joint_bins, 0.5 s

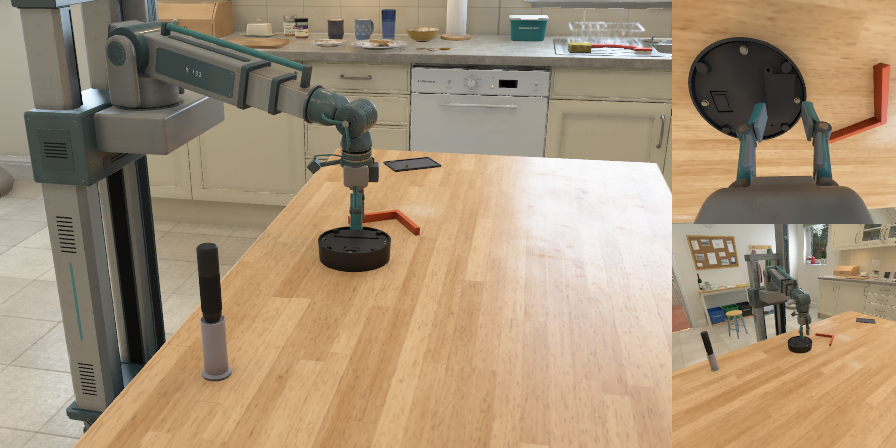R joints 14 79 53 53 4 -80 157, 586 -117 76, -1 7 -100, -14 99 7, 46. Torso joints 685. Base. Camera 954 -1681 674, -24 90 -36, 97 25 -2

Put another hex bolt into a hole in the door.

87 131 124 124 117 123 42 87 128 128 128 128
